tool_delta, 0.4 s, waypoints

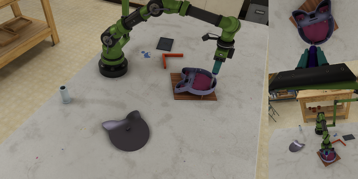R 394 632 786, 2 100 0, 46 0 89, 28. Camera 811, 1 70 71, 100 -1 0

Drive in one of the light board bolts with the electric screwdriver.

R500500504500500500472
